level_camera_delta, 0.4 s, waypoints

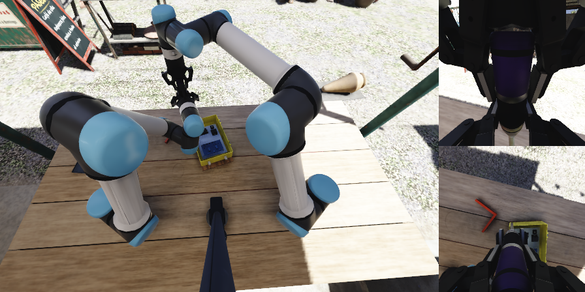R -180 527 629, 0 100 0, 96 0 29, 43. L -180 580 629, -31 26 92, 95 0 32, 35. Camera 847, 0 87 50, 100 0 0

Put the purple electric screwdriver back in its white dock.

R500499500501500499519 L500500500499500500490
